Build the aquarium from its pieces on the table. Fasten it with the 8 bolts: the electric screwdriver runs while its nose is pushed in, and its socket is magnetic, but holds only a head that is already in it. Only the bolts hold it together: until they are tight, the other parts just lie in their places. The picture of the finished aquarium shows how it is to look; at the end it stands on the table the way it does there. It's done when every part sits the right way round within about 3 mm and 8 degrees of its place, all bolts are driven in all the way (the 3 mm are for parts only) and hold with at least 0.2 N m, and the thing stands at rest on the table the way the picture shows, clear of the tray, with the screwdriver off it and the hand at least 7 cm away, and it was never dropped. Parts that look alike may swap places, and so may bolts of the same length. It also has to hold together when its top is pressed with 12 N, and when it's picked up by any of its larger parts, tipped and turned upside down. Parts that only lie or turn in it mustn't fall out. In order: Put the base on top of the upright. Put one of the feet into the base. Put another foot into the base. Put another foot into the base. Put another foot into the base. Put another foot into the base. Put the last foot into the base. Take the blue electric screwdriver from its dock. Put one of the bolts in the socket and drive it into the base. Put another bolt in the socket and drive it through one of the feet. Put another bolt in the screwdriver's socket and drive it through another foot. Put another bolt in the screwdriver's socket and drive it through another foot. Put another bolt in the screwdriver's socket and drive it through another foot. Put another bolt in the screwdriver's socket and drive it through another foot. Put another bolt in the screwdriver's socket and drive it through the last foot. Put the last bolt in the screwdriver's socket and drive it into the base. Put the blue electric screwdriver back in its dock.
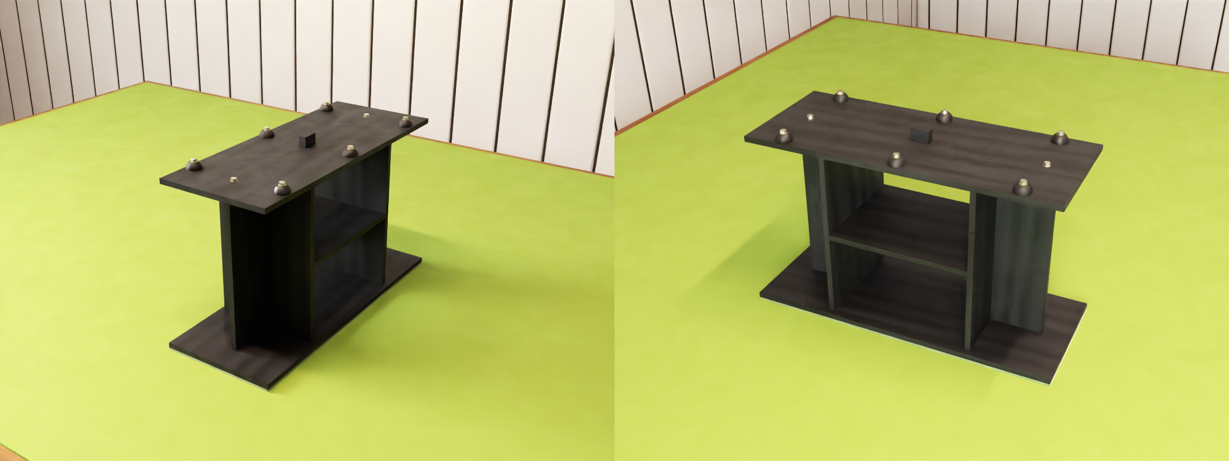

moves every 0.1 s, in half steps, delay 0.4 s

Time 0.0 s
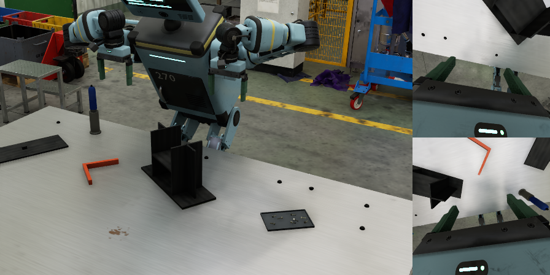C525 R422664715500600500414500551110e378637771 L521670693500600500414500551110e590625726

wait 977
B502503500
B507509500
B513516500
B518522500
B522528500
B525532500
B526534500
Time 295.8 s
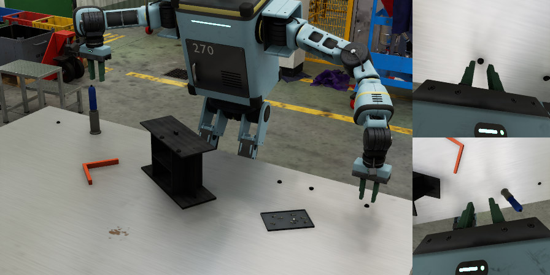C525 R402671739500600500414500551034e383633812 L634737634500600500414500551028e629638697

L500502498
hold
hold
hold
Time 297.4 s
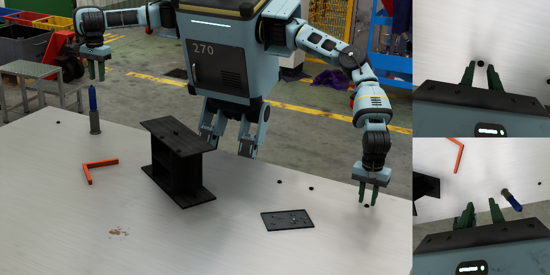C525 R402671739500600500414500551034e383633812 L634739634500600500414500551028e628640697

L500506500
L500504500
L500504500
L502504500
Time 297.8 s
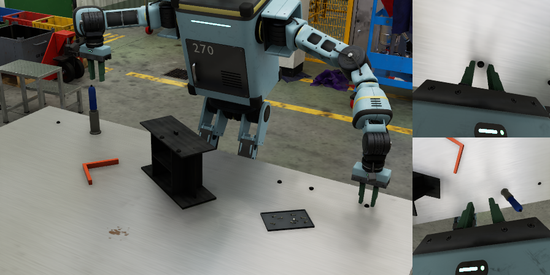C525 R402671739500600500414500551034e383633812 L634740634500600500414500551028e627640697

L502504500
L500504500
L500504500
L500506500
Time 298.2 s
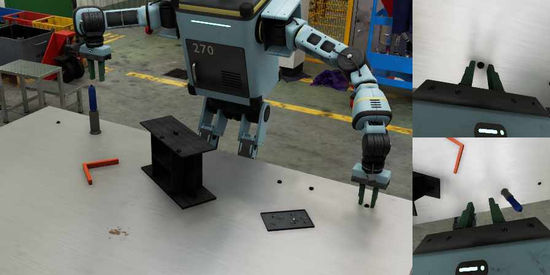C525 R402671739500600500414500551034e383633812 L634741634500600500414500551028e627641696

L500506500
L500500500
hold
hold
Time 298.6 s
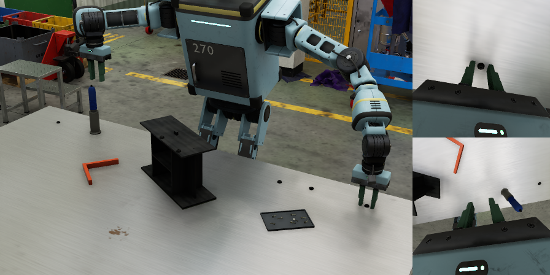C525 R402670739500600500414500551034e383633812 L634742634500600500414500551028e626642696

hold
hold
L500500500500500500497
hold
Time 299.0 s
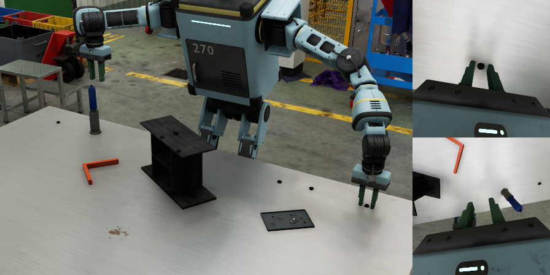C525 R402671739500600500414500551034e383633812 L634742634500600500414500551028e626642696

L500500500500500500497
hold
L500500500500500500497
hold
L500500500500500500497
hold
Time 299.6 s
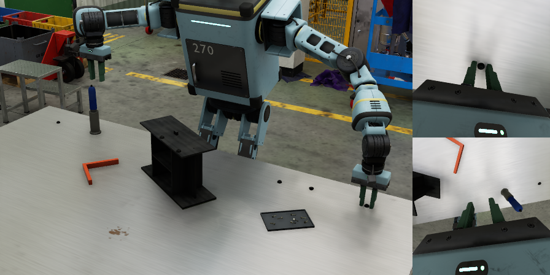C525 R402671739500600500414500551034e383633812 L634742634500600500414500551022e626642696

L500500500500500500497
hold
hold
hold
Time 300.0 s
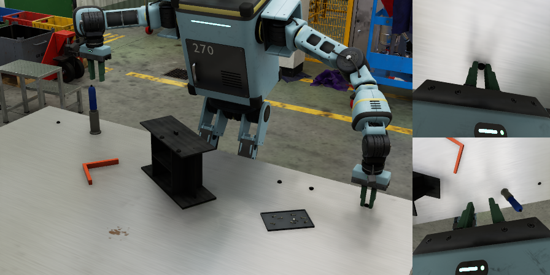C525 R402671739500600500414500551034e383633812 L634742634500600500414500551016e626642696

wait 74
L500488500
L500468500
L486448501
L460434502
L435434503
L417446504
L407456504
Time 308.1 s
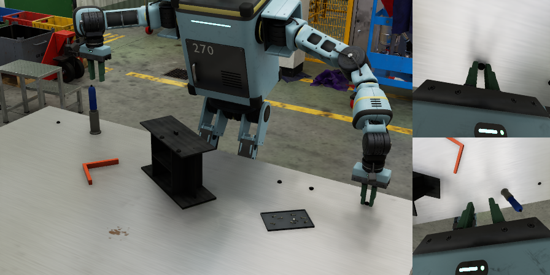C525 R402671739500600500414500551034e383633812 L634738634500600500414500551016e628640697

L405458505
L403458505
L404460507e484486483
L405462507
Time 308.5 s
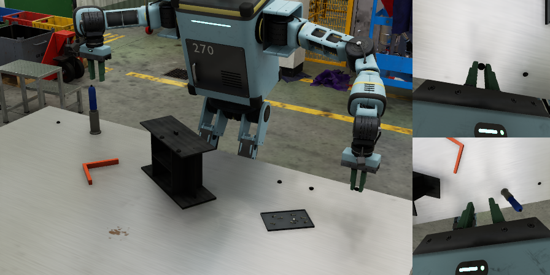C525 R402670739500600500414500551034e383633812 L621725635500600500414500551016e633633701

L405460505
L405460505
L405462507
L404460507
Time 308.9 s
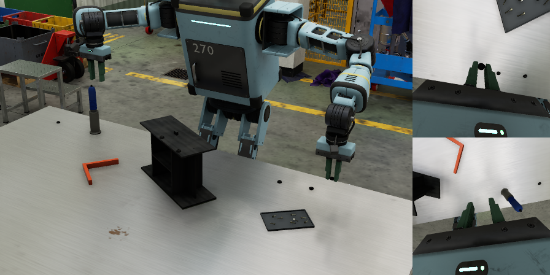C525 R402671739500600500414500551034e383634812 L598715636501600500414501551016e631630698

L405460505
L405460505e451480467
L405460505
L407458504
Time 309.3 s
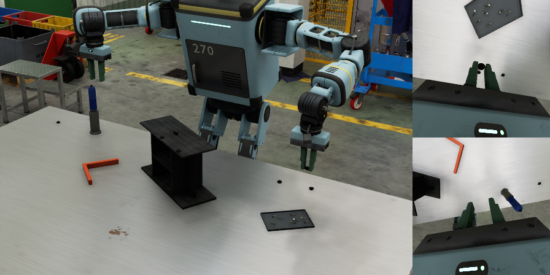C525 R402670739500600500414500551034e383633812 L578707637501600500414500551016e624628692

L405460505
L403460505
L405462505e432478475
L407462504
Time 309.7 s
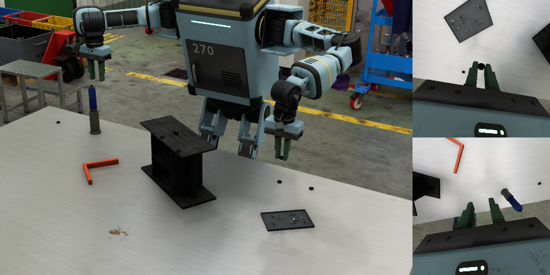C525 R402670739500600500414500551034e383633812 L557698638501600500414500551016e613624685

L407460506
L405462507
L403460505
L403460505e415478493
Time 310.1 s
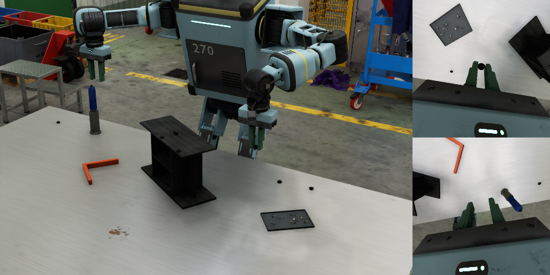C525 R402670739500600500414500551034e383633812 L536689639501600500414500551016e598620680

L405460507
L418462506
L440474504
L462484502
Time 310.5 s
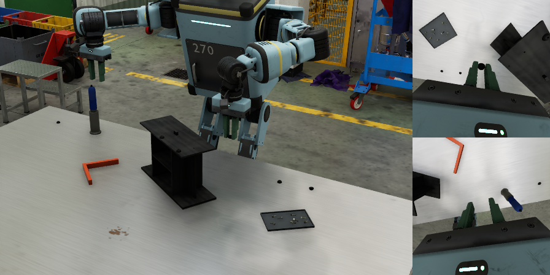C525 R402671739500600500414500551034e383633812 L516681640501600500414500551016e580617677

L478492500
L490496500
hold
hold
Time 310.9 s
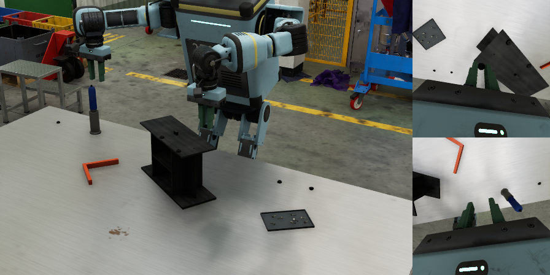C525 R401671739500600500414500551034e383633812 L500674641501600500414500551016e567614677

hold
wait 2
B494500500
B481500500
B470499500
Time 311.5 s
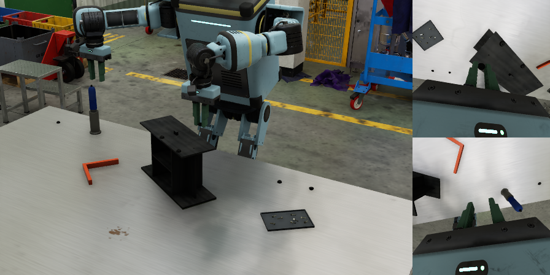C525 R402671739500600500414500551034e383633812 L498673641500600500414500551016e566614677

B469499500
L501494506 B478499500
hold
hold
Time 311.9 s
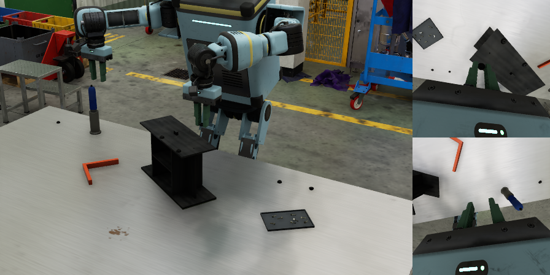C525 R403671742500600500414500551034e385633815 L500674644501600501414500551016e568614680

hold
hold
hold
hold
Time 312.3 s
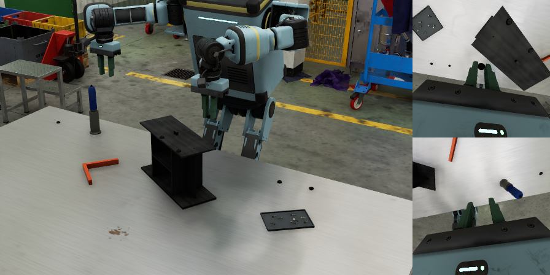C525 R408670751500600499414500551034e390633823 L504672653500600500414500551016e572614689

hold
hold
hold
hold
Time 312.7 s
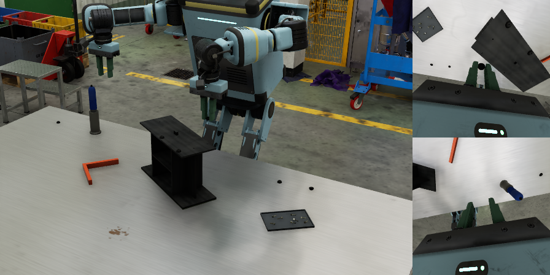C525 R408670750500600500414500551034e389633822 L504673652500600500414500551016e572614688

hold
hold
hold
hold
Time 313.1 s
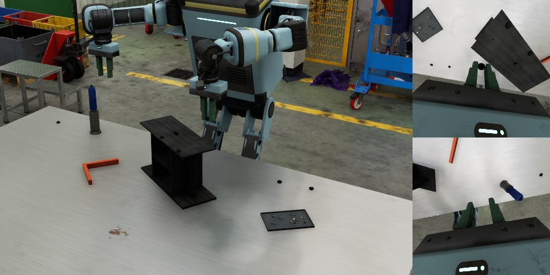C525 R408670750500600500414500551034e389633822 L504673652500600500414500551016e572614688

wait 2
R498502502500500500494 L500502500
R484508511 L500514500
R468518525 L498528500
R449528541 L498546500
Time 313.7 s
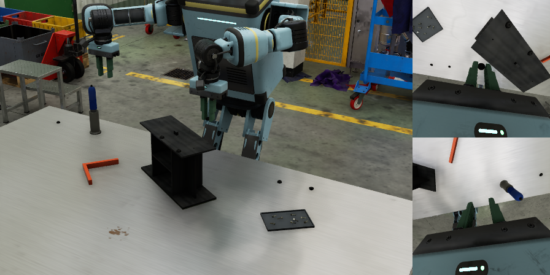C525 R408671750500600500414500551034e389633823 L504673652500600500414500551016e572614688

R433534554 L498558500
R428536559 L498558502
R428536559 L500550502
R428538557 L500536502
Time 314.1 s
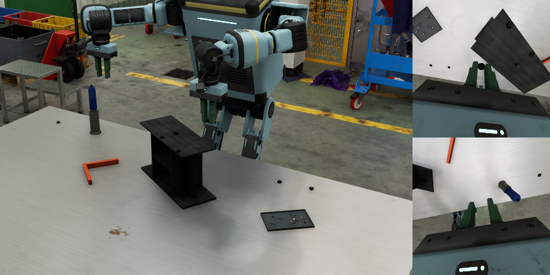C525 R403673753500600500414500551028e389634829 L504677652500600500414500551016e571617688

R428540559 L500524500
R428540559 L500514500
R428542557 L500510500
R429550555 L500506500
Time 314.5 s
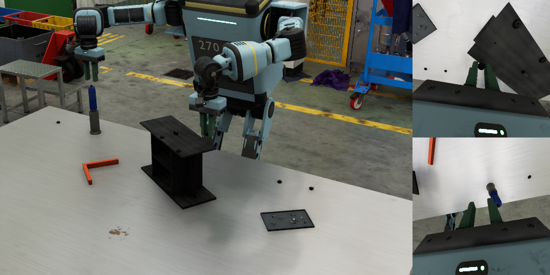C525 R387681766500600500414500551028e389635844 L504689652500600500414500551016e571623687

R435558554 L500504500
R441564551
R446568546
R445574544
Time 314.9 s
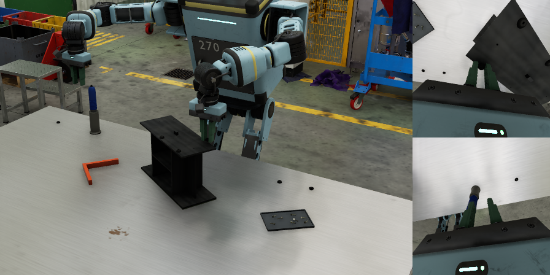C525 R372690778500600500414500551028e391635854 L504692652500600500414500551016e571624687

R445574542e500508498
R447574541 Le496492501
R447574543
R453580540
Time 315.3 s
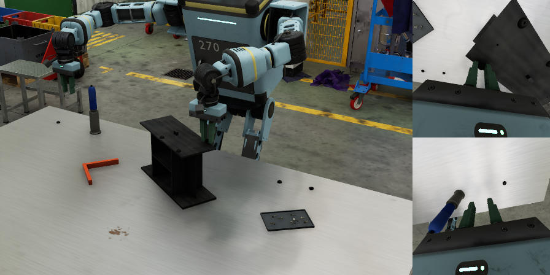C525 R360703788500600500414500551028e392636857 L504692652500600500414500551016e571624687

R460586535
R476572521
R492554510
R500536502
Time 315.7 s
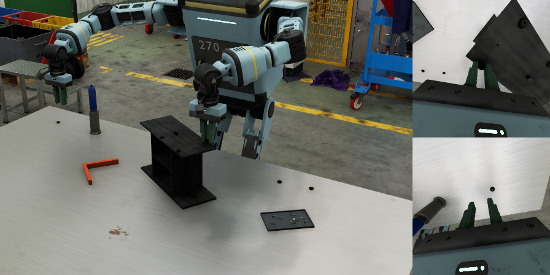C525 R349719797500600500414501551028e392638856 L503692652500600500414500551016e571623687

R500524500
R500516498
R500510498
hold
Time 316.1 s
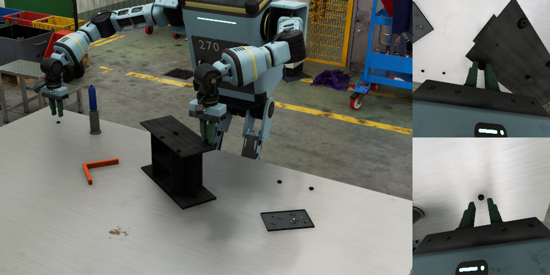C525 R343735802500600500414501551028e392646850 L503692652500600500414500551016e571623687

R500502500
hold
hold
hold
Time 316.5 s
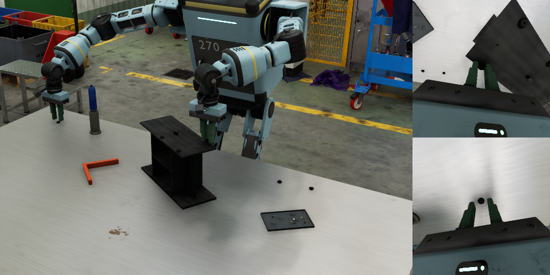C525 R343738802500600500414500551028e392647849 L503692652500600500414500551016e571623687

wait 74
L500502500
L500504500
L500506500
L500506500
L500506500
L502504500
hold
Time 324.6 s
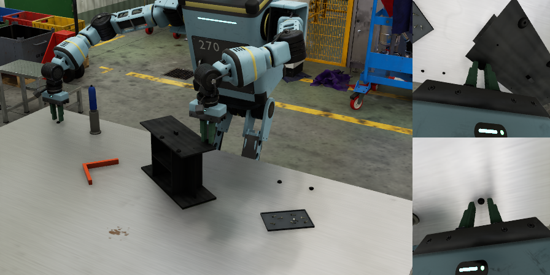C525 R343739802500600500414500551028e392647849 L504692652500600500414500551016e571623687

L500502500
hold
hold
hold
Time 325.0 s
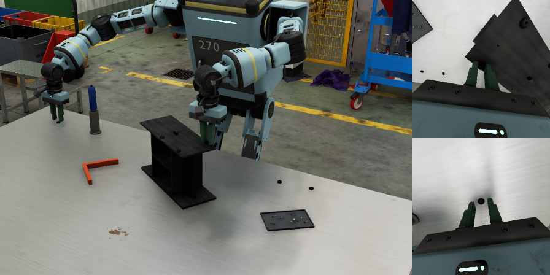C525 R343739802500600500414500551028e392647849 L504694652500600500414500551016e571624687

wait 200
R500502500
R500504500
R502506500
R502508500
R500508500
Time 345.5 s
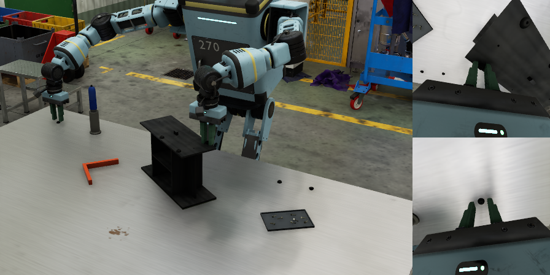C525 R343739802500600500414500551028e392647849 L504694652500600500414500551016e571624687

R500506500
R500506500
R500506500
R500506500
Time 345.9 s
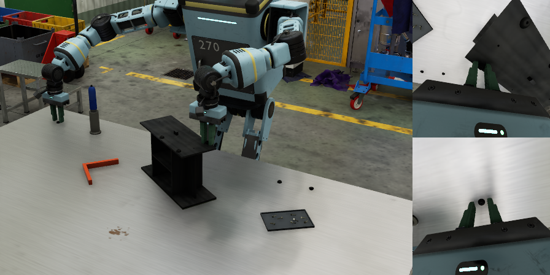C525 R343740802500600500414500551028e392648849 L504694652500600500414500551016e571624687

R500506500
R500506500
R500500500
hold
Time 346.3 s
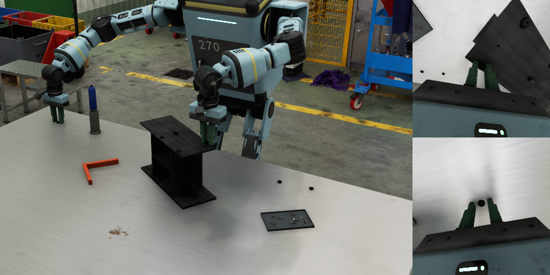C525 R343742802500600500414500551028e392649848 L504694652500600500414500551016e571624687

hold
hold
hold
R500500500500500500497
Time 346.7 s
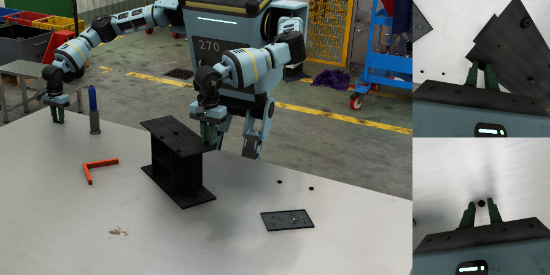C525 R343742802500600500414500551028e392649848 L504694652500600500414500551016e571624687

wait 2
R500500500500500500497
hold
R500500500500500500497
hold
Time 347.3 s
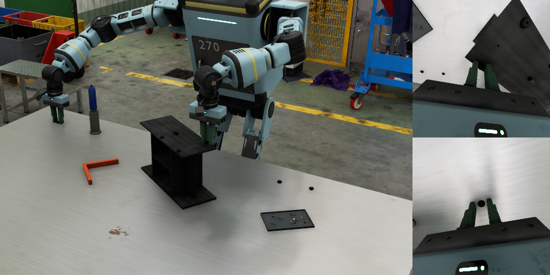C525 R343742802500600500414500551025e392649848 L504694652500600500414500551016e571624687

R500500500500500500497
hold
R500500500500500500497
hold
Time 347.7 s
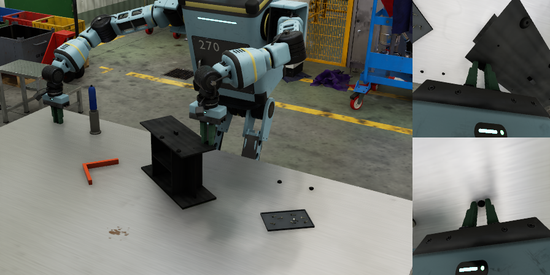C525 R343742802500600500414500551019e392649848 L504694652500600500414500551016e571624687

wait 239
L500500500500500500508
hold
hold
hold
L500500500500500500504
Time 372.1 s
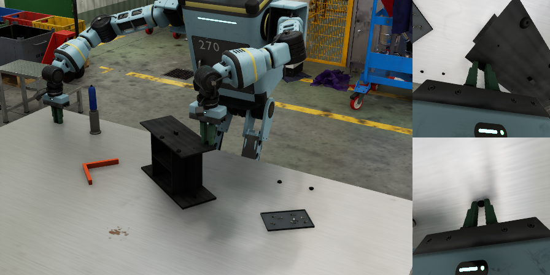C525 R343742802500600500414500551016e392649848 L504694652500600500414500551016e571624687

R500484500 L500484500
R502460500 L502464502
R514436487 L527466505505508497500
R530426467 L565488509513522491500
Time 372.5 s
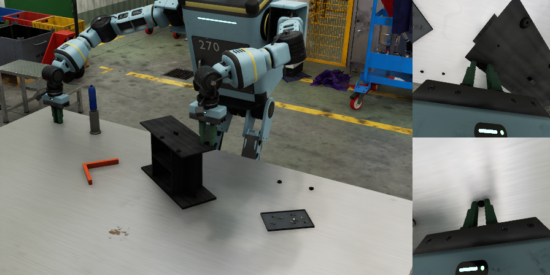C525 R343742802500600500414500551016e392649848 L504694652500600500414500551028e571624687

R549426447 L590514511518530486500
R561436437 L594534510520530486500
R564444434 L594544512519530484500e539514500
R564444432 L592544512517532482500
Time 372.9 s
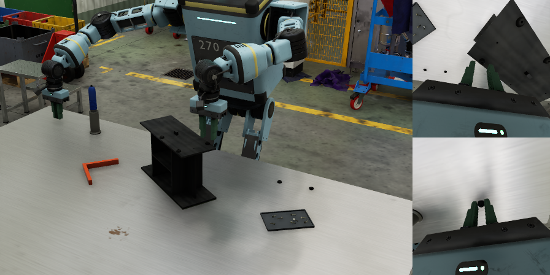C525 R344734801500600500414500551016e392645852 L506688653501600501415501553028e573622687

R564444432 L592542512515532481500
R566446432 L596546511515530481500
R567446429 L598542509514530479500
R569452429e493498455 L597544507512532479500e529510502
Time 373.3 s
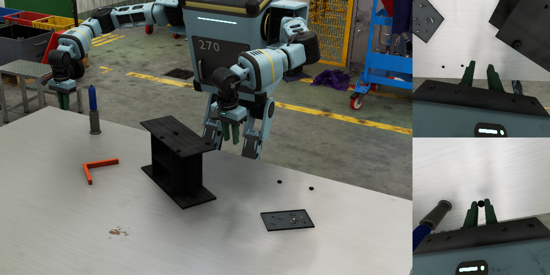C525 R358718786499600500414500551016e391640852 L528695656515598514431500573028e585625687

R571464425 L595544507510532480500
R574476420 L597542507510532478500
R574484420 L595540507508530478500
R576488420 L597542507507530476500
